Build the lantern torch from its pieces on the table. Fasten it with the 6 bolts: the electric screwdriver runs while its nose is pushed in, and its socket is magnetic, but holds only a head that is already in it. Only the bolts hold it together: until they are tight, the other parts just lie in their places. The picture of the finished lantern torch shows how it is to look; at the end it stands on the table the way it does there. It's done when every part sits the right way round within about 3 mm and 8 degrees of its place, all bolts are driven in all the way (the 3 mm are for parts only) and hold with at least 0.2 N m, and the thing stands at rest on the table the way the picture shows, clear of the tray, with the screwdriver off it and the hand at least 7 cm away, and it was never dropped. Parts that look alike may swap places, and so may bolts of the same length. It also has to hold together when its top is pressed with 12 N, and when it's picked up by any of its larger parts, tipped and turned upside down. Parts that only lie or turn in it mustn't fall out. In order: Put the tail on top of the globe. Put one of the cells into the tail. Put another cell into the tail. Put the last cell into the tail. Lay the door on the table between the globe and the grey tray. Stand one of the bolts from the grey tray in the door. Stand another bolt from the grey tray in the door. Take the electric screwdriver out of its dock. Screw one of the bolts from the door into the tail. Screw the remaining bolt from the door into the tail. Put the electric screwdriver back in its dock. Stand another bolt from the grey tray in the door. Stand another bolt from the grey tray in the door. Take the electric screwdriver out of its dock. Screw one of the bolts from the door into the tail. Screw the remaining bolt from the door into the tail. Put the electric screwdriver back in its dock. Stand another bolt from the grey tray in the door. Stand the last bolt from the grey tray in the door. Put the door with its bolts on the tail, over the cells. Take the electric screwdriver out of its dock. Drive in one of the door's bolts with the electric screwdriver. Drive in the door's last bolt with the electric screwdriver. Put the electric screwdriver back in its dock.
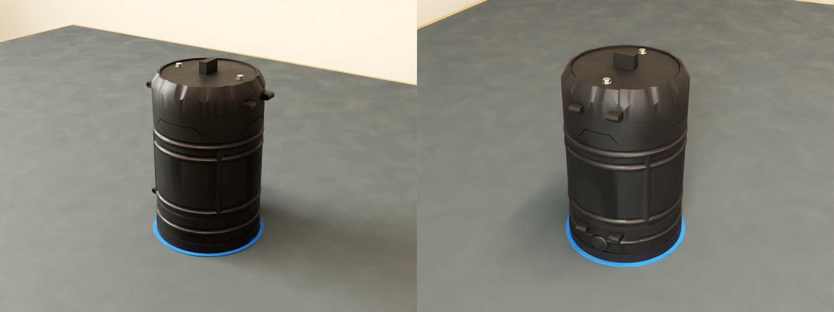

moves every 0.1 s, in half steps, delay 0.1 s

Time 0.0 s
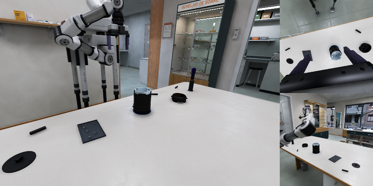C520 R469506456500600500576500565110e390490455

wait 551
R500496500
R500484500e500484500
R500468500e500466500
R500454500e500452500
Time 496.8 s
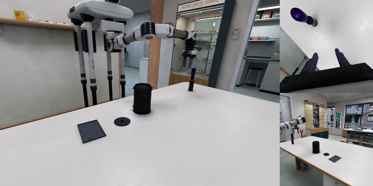C520 R595538512501600500531500405056e514477476

R417502418501552502500
R419502417500552500500
R418504420498550501500
R420502421501550502500e410498450
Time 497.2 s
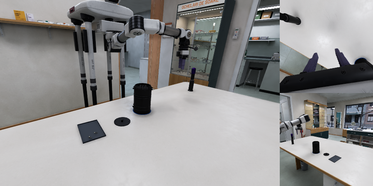C520 R578538496501600501495501400056e496472463

R418498423501550502500e410508453
R418498420501550502500
R418498420500550503500
R417498418500550503500e404496477
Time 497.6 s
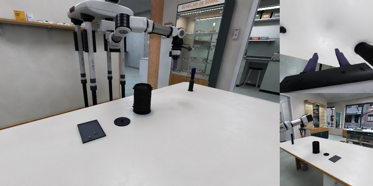C520 R562538480501600501461501408056e477472454

R417500418500550500500e404518474
R420502418500552500500
R421500420500552500500
R421502420500550503500e415498499
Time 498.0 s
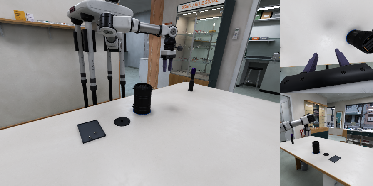C520 R545538463501600501430501428056e457473449

R418502420500550503500
R418500423501550502500
R417498424500550500500
R418502423500550500500
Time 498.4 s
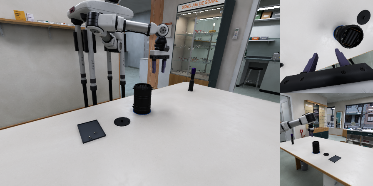C520 R529538447501600501410501457056e440472449

R418508420498552501500
R418514420498552501500
R418520420500552500500
R418526420500552500500
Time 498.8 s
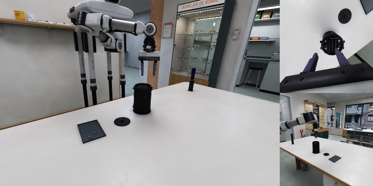C520 R512540431501600500400501492056e426471453

R420530421500552500500
R424536426500552503500
R426540426500552503500
R428546425500552500500
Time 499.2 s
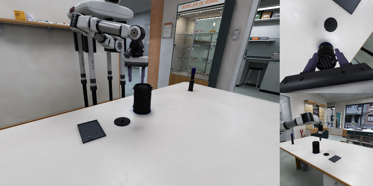C520 R496546415500600501404500529056e416474455

R428552425499552498461
R428556428498550501500
R430556431498550501500
R428556430498550501500
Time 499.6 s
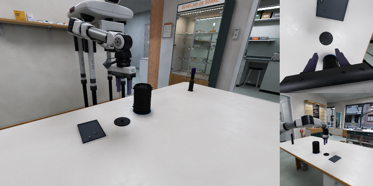C520 R479558398500600501424500565042e412481455

R426558432500550500500
R426560432500550500500e495548494
R427562433500550500500
R428558430498552501500
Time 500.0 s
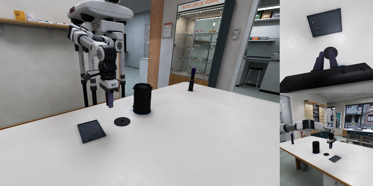C520 R464571384501600501452500588017e411490454

R432556432498548501500
R445562445498540501500
R461566460497530500500
R482560479497516500500
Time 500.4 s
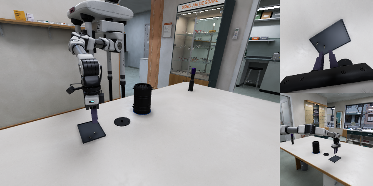C520 R453582373501600501477499597017e414497452

R495546494
R503526500
R500508500
hold
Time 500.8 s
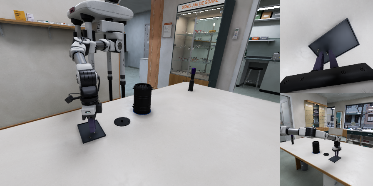C520 R452589372501600500481500598017e416503451

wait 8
R500502500
R500508500
R500514500500498500500
R500516500
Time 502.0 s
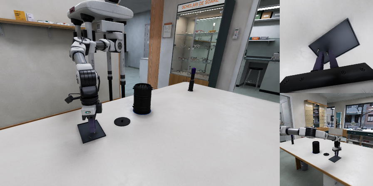C520 R452590372501600500481501598017e416504451

R500516500
R500514500
R500510500
R500508500
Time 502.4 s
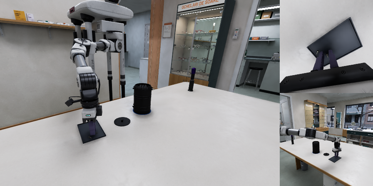C520 R452593372501600500480501598017e417506451

hold
hold
R500500500500500500497
hold
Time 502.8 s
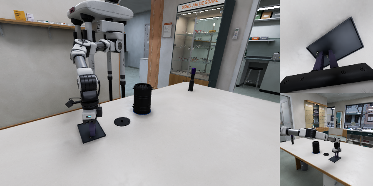C520 R452594372501600500480501598017e417506451

hold
R500500500500500500497
hold
R500500500500500500497
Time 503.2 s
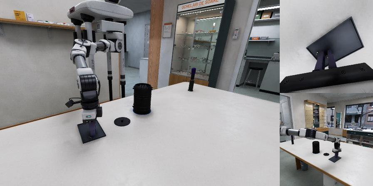C520 R452594372501600500480501598011e417506451

hold
R500500500500500500497
hold
hold
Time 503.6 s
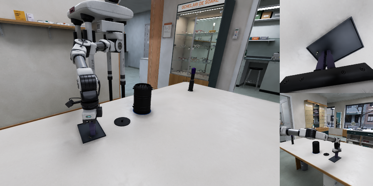C520 R452594372501600500480501598006e417506451

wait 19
R500492500497492497500
R502480499492480494500
R508464501485464489500
R515454505477448485500
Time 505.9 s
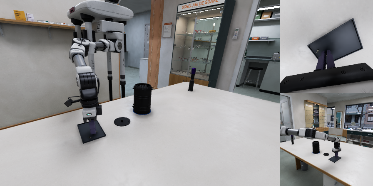C520 R452592372504600496472505596006e414505451

R526450515470436483500
R535450523466432484500
R544456531463432487500
R545462535460434490500
